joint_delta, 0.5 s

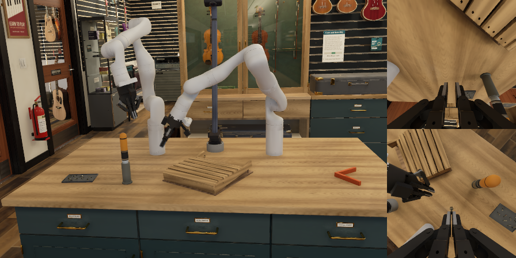R joints -45 8 -33 103 -10 73 55, 390 -348 301, 1 25 -97, 63 -76 -18, 2. L joints 21 54 -62 93 56 36 169, 339 -222 148, 0 -50 -87, 100 3 -2, 14. Camera 2002 176 633, -96 -14 -24, -14 99 -4

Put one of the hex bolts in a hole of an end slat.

R460521476590434427767498 L499509487499524509503500
